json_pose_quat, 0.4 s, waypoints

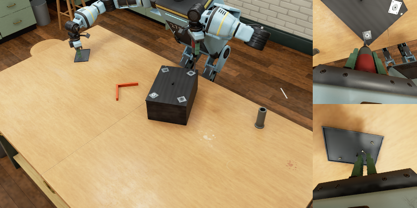R 557 -533 30, 0 0 -100, 34 94 0, 11. L 329 277 287, 0 0 -100, -50 -87 0, 36. Base. Camera 1449 1183 1210, -50 -55 -67, -70 71 -6
{"right": {"position": [0.557, -0.533, 0.030], "rotation": [0.002, 0.172, 0.985, 0.001], "gripper": 0.011}, "left": {"position": [0.329, 0.277, 0.287], "rotation": [0.001, -0.966, 0.258, 0.001], "gripper": 0.036}, "base": [0.000, 0.000, 0.000]}

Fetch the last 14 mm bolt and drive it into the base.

{"right": {"position": [0.557, -0.532, 0.016]}, "left": {"position": [0.329, 0.277, 0.282], "gripper": 0.001}}
